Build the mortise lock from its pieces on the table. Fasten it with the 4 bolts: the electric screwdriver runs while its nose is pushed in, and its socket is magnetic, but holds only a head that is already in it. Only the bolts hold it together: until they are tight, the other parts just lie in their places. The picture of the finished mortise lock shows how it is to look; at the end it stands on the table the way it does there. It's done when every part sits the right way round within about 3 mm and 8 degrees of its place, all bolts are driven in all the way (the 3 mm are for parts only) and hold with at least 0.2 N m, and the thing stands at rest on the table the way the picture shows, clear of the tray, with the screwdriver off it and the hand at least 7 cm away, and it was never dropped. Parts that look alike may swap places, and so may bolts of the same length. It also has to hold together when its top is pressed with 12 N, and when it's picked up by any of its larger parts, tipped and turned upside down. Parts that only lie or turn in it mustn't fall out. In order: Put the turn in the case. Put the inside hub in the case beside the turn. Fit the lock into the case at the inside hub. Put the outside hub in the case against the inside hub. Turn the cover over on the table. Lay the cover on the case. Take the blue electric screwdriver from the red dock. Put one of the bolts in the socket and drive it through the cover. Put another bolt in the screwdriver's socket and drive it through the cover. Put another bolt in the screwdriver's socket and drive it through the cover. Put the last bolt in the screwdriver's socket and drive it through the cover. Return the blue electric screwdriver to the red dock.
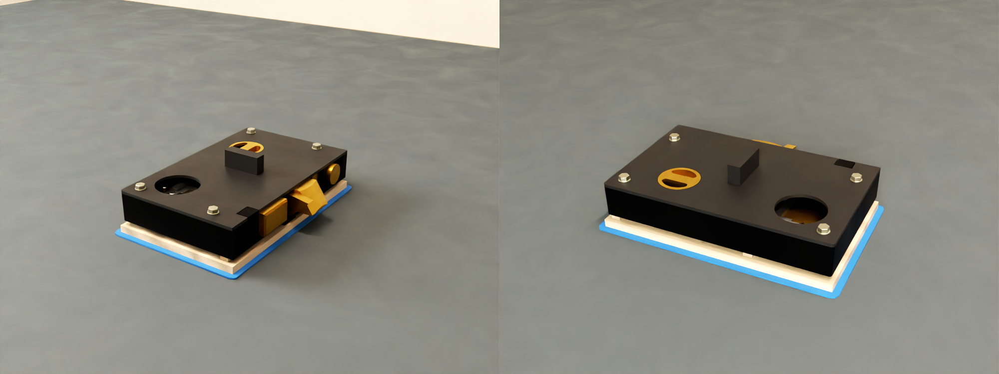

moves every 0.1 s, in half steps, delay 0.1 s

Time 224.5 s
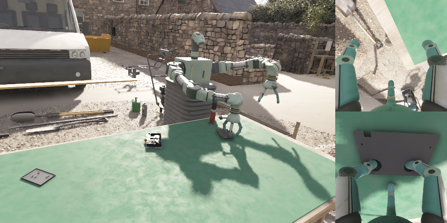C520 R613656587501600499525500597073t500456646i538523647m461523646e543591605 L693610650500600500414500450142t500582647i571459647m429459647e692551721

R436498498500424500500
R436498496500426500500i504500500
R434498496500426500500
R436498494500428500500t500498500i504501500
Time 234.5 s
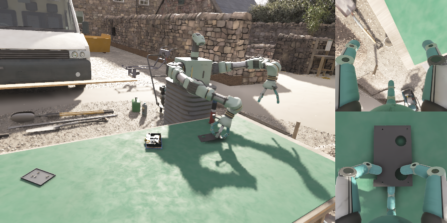C520 R586655571462592494531519593045t500469633i526515633m474515633e547585606 L693610650500600500414500450142t500582647i571459647m429459647e692552721

R475480497499500504500t500505500i494496500m506496500
R488468500498500509500t500512500i490494500m510494500
R494456503498500511500t500501499i499500499m501499499
R496450503498500513500t500500498i499500498m502499497
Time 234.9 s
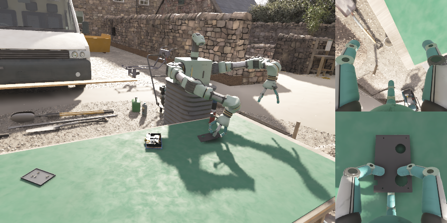C520 R584651571458590493530521593028t500478633i519511633m480511633e546581605 L693610650500600500414500450142t500582647i571459647m429459647e692552721

R494448503498500511500t500498498i500500497m501499496
R488448500499500504500t500502499i497498498m504498497
R477448498502500498500t500502499i497498498m504498497
R465448496504500487500t500505499i495497499m506497498
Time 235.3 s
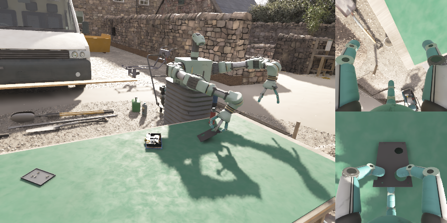C520 R582643571454589492529523593027t500477631i518510630m481511630e546575605 L693610650500600500414500450142t500582647i571459647m429459647e692552721

R454450494504500479500
R446454492505500471500i497498499m505498499
R437458491506500464500t500503500i497498499m504498499
R431464493507500460500t500503500
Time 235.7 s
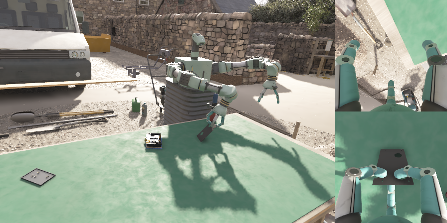C520 R575635569468595494532516594018t500481630i514508629m486508629e528570600 L693610650500600500414500450142t500582647i571459647m429459647e692552721

R427470491506500458500t500503500i497499500m503498500
R425480490508500458500t500503500i497499500m503498500
R422488488508500458500t500503500i497498500m503498500
R421496488510500455500t500503500i497498500m503498500
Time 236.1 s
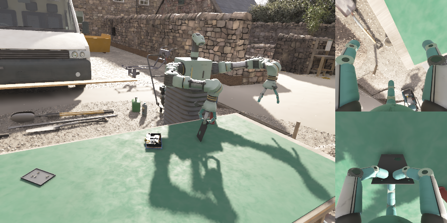C520 R563631567493600499534503594010t500485630i510506628m489506629e503573599 L693610650500600500414500450142t500582647i571459647m429459647e692552721

R421502488508500454500t500503500m503498500
R423510490508500454500t500503500i497498500m503498500
R425516490508500456500t500503499m503498499
R429524491508500456500t500503499i496498499m503498499
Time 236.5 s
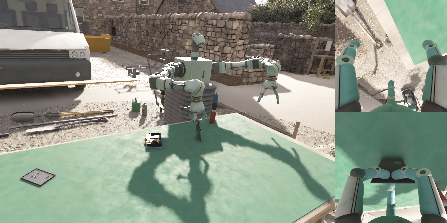C520 R550633565520598504533489594005t500489630i509504629m491505629e481580604 L693610650500600500414500450142t500582647i571459647m429459647e692552721

R433530490506500458500m504498499
R437536491505500462500t500503499
R444540492506500466500i496499498
R452542493505500473500m505498498
